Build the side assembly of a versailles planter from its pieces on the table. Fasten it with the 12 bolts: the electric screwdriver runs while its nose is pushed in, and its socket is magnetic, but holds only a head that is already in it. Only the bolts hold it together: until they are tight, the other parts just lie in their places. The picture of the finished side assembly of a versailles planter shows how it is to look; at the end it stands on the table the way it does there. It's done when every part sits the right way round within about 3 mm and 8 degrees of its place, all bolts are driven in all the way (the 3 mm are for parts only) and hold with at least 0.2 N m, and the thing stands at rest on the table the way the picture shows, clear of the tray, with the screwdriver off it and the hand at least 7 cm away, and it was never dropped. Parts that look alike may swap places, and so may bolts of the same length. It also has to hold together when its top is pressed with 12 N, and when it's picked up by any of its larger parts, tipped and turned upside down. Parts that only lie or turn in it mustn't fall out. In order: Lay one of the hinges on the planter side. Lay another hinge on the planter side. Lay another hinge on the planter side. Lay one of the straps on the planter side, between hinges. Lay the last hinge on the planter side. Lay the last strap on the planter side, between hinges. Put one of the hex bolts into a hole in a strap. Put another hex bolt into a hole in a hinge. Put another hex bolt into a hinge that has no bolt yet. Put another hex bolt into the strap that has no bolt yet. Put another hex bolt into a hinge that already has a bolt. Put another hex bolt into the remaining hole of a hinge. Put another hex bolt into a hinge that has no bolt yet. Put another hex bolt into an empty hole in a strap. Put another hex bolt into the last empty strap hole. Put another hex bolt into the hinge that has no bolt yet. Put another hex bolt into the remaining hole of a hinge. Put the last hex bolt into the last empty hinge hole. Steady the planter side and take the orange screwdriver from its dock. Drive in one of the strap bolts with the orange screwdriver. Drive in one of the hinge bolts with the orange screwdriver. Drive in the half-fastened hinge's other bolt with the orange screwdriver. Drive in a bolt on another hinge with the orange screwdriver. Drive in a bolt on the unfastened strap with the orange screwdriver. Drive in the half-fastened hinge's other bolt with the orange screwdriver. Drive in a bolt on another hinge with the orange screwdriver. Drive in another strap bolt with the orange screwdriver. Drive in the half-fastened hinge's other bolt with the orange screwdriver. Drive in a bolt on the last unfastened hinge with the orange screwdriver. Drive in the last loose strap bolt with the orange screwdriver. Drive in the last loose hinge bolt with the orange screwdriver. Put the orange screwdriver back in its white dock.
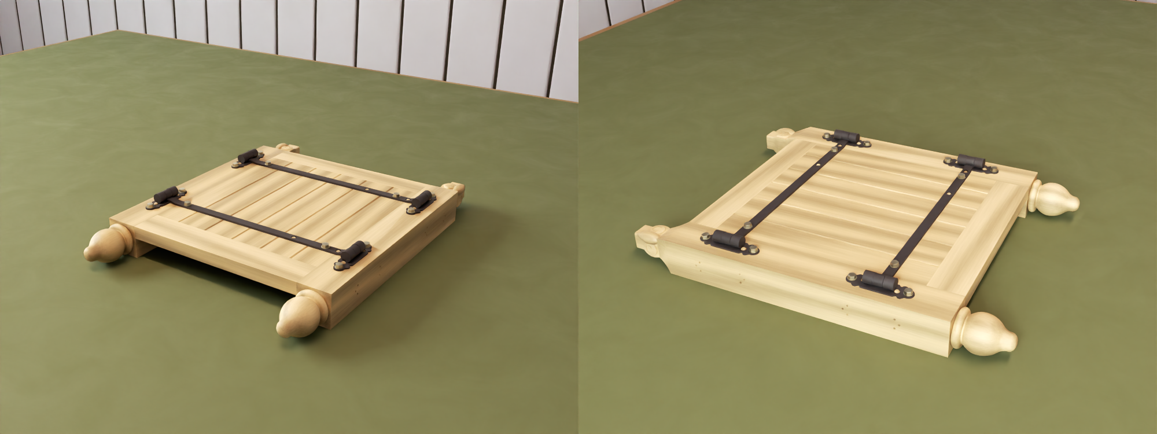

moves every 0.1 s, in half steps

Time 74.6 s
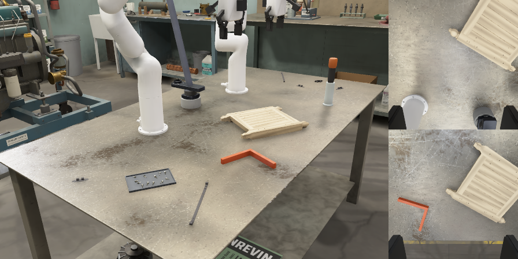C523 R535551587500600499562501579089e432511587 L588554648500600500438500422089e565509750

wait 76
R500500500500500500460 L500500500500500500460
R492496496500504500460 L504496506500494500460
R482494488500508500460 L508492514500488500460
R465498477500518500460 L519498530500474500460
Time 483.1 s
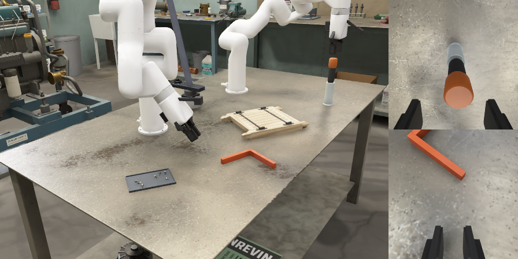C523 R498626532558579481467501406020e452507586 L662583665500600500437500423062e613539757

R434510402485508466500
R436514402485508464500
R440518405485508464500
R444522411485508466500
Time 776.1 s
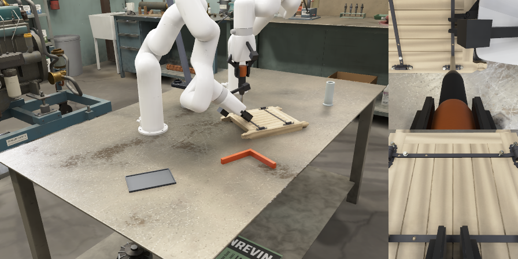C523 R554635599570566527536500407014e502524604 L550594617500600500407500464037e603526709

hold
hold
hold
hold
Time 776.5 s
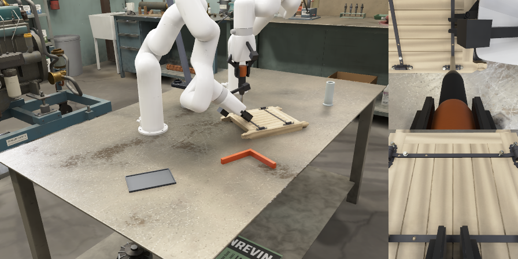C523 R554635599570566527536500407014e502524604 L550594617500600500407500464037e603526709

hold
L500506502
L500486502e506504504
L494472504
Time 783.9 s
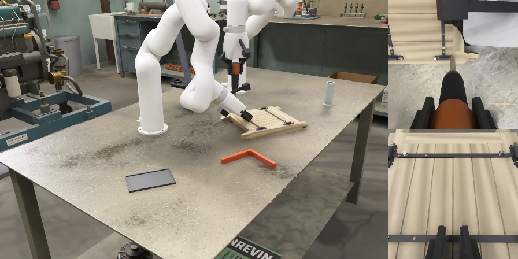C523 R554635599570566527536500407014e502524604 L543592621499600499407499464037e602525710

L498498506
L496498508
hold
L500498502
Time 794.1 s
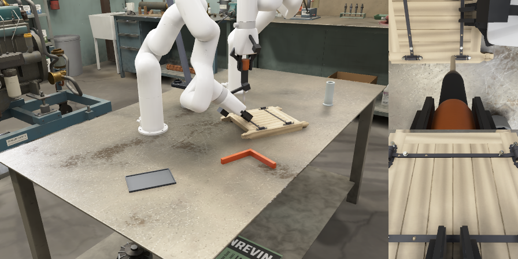C523 R554635599570566527536500407014e502524604 L553589624499600499406499465037e606527717

hold
hold
hold
hold
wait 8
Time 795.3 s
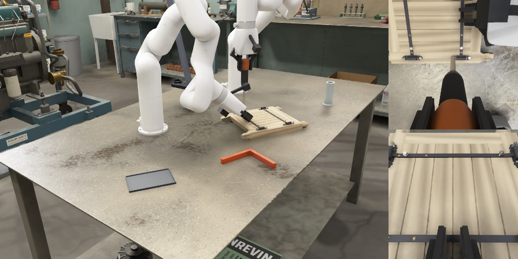C523 R554635599570566527536500407014e502524604 L553589624499600499406499465037e606527717

hold
hold
hold
hold
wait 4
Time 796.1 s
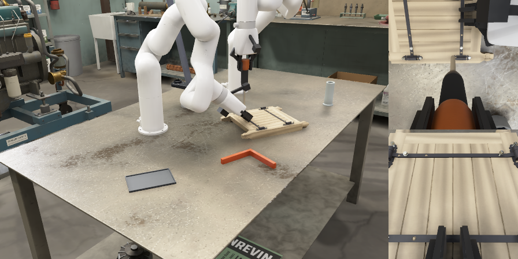C523 R554635599570566527536500407014e502524604 L553589624499600499406499465037e606527717

hold
hold
hold
hold
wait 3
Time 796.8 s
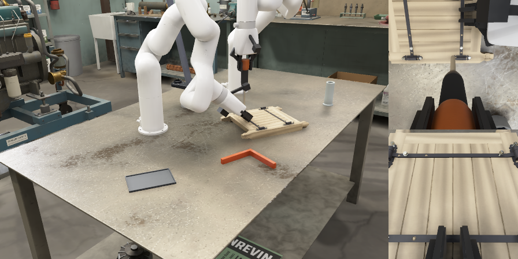C523 R554635599570566527536500407014e502524604 L553589624499600499406499465037e606527717

hold
L498500504
L498502508
L498506510
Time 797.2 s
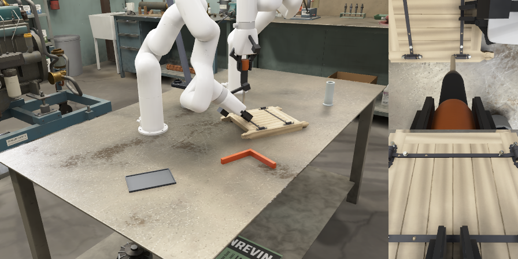C523 R554635599570566527536500407014e502524604 L553589625499600499406499465037e607527718

L498508510
L498508506
L498506502
L500506500
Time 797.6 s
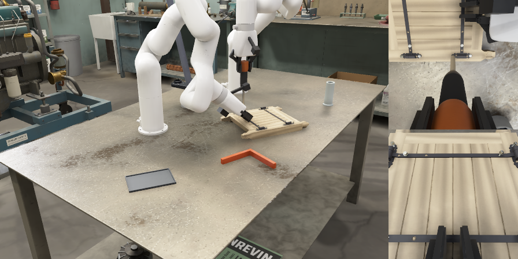C523 R554635599570566527536500407014e502524604 L553591626499600499406499465037e607528719

L500506500
L500504500
L500506500
L500508500
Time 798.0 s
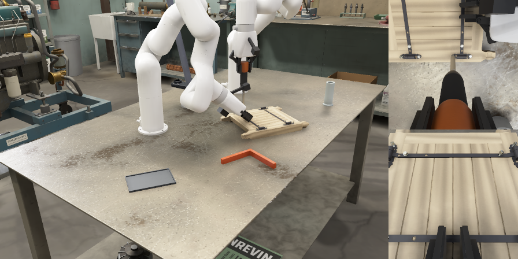C523 R554635599570566527536500407014e502524604 L553592626499600499406499465037e607528719

L500508500
hold
L500508500
hold
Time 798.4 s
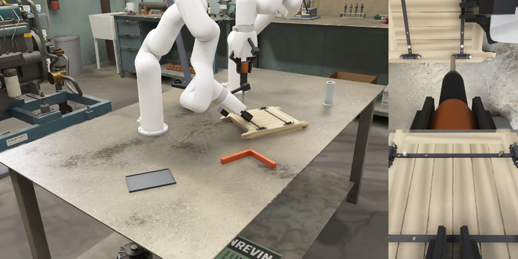C523 R554635599570566527536500407014e502524604 L553592626500600499406499465037e607527718

L500510500
hold
L502508500
L502510500
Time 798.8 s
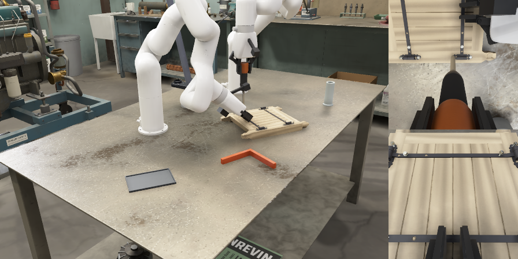C523 R554635599570566527536500407014e502524604 L553592626500600499406499465037e607527718

hold
L500510500
L500512500e508508498
hold
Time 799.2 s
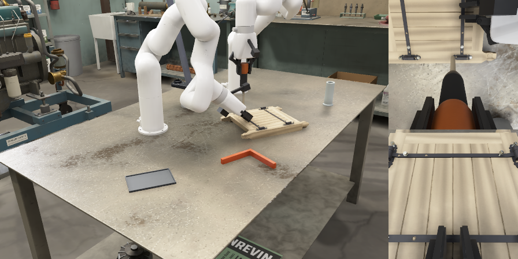C523 R554635599570566527536500407014e502524604 L553593625500600499406500465037e607528717

hold
hold
L500510500
hold
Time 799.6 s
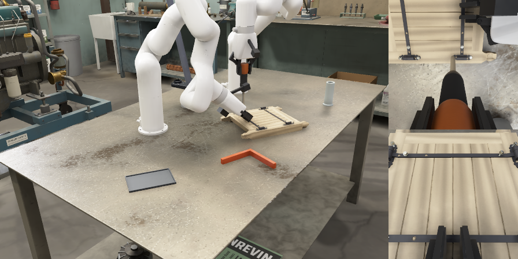C523 R554635599570566527536500407014e502524604 L553593625500600499406499465037e607528717

hold
hold
hold
hold
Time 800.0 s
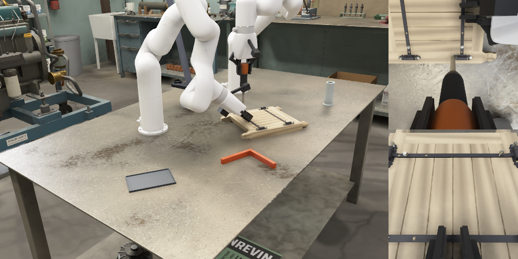C523 R554635599570566527536500407014e502524604 L553593625500600499406500465037e607528717

hold
hold
hold
L500510502
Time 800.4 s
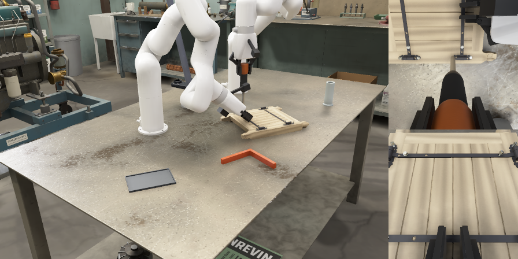C523 R554635599570566527536500407014e502524604 L553593625500600499406500465037e607528717

L500512502
L502514502
L502514502
hold
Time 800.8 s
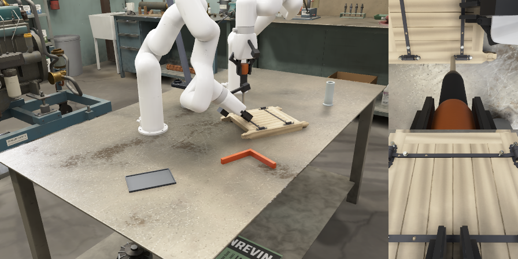C523 R554635599570566527536500407014e502524604 L553593625500600499406499465037e608528717

hold
L500516502
hold
hold
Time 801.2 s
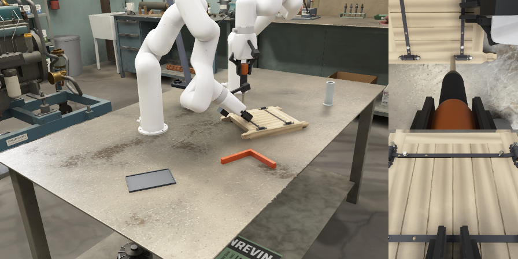C523 R554635599570566527536500407014e502524604 L553594625500600499406500465037e607528717

L502514502
hold
L502516502
hold
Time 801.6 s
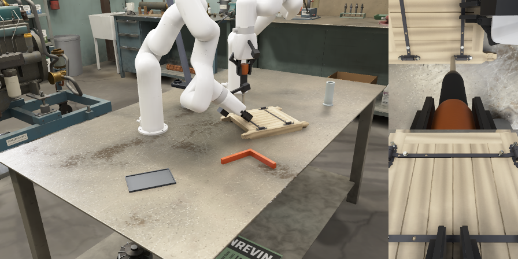C523 R554635599570566527536500407014e502524604 L553594625500600499406499465037e608528717

hold
hold
hold
hold
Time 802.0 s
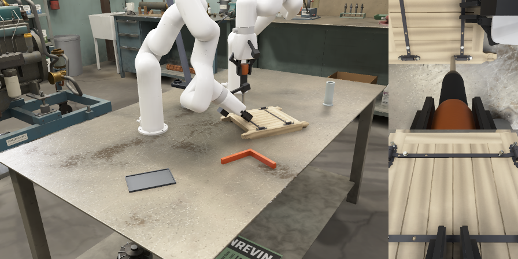C523 R554635599570566527536500407014e502524604 L553594625500600499407499464037e608528717

hold
hold
hold
hold
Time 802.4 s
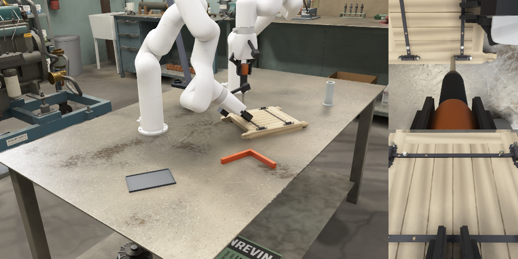C523 R554635599570566527536500407014e502524604 L553594625500600499406499465037e608528717

hold
hold
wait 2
L502504502
L502488502
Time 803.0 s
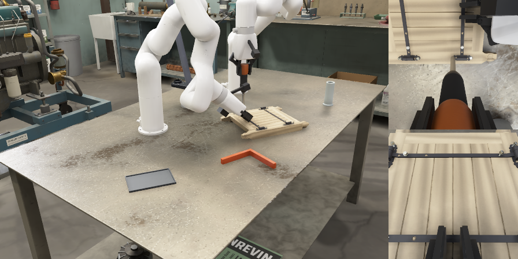C523 R554635599570566527536500407014e502524604 L553594625500600499406499465037e608528718

L516472506
L534460511
L554464513500500500500
L564482516
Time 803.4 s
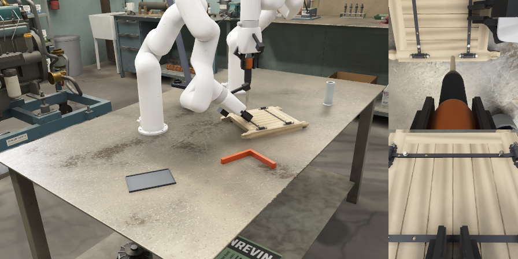C523 R554635599570566527536500407014e502524604 L559587627499600498406499465037e609529723

L562500518e523520533
L546502515
L530504509
L524502505
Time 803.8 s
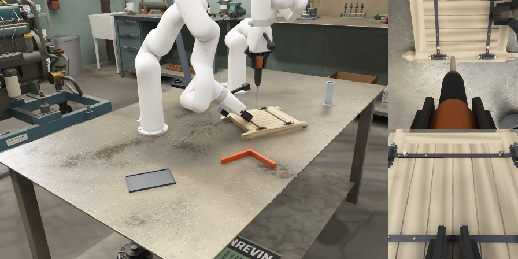C523 R554635599570566527536500407014e502524604 L569588631499600498406499465037e613532729

L518502504
L516500504
hold
hold
